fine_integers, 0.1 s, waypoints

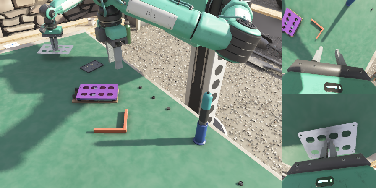R 573 -562 822, 0 0 -100, 80 -60 0, 7. L 628 254 1122, -2 6 -100, 11 99 5, 44. Base. Camera 975 886 1527, -46 -66 -59, -82 57 0
57324,-56166,82214,28081,14024,-52,740,62838,25376,112207,-1757,-31104,-837,4356,0,0,0

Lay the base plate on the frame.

56261,-49956,84218,28043,14171,41,0,58668,32708,107039,-4933,-30068,-2099,4356,17,70,-5
